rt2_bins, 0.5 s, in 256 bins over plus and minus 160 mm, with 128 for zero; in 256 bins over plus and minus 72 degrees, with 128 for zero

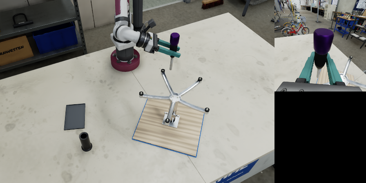R 372 84 328, 43 82 -38, 89 -46 0, 31. Camera 1041 -421 1014, -59 28 -75, 43 90 0

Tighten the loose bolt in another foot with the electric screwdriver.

0 181 183 134 127 128 126 255
